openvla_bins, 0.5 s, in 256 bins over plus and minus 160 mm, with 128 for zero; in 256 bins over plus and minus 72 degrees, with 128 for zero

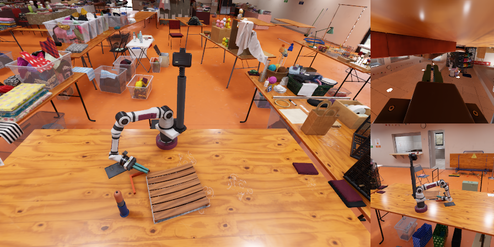R -245 297 1077, 92 36 -18, 38 -62 69, 6. Camera 979, 5 -78 -62

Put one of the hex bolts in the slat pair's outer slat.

127 129 129 127 129 127 1
